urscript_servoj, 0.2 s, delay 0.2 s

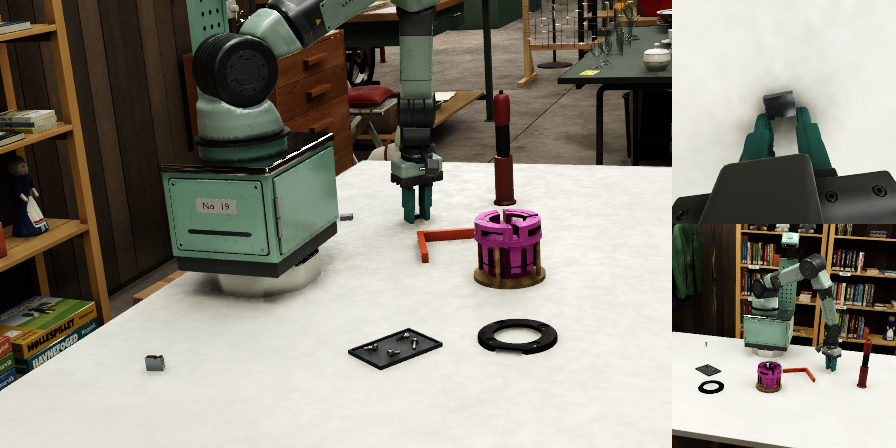R joints -50 59 19 112 -50 13 -31, 155 372 13, -8 7 -99, 65 76 0, 25. Camera 847 -1475 603, -41 86 -29, 91 40 -8
servoj([-0.8769, 1.0366, 0.3314, 1.9589, -0.8681, 0.2339, -0.5340])
rq_move(186)

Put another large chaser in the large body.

servoj([-0.8665, 1.0118, 0.3443, 1.9744, -0.8612, 0.2519, -0.5387])
rq_move(255)
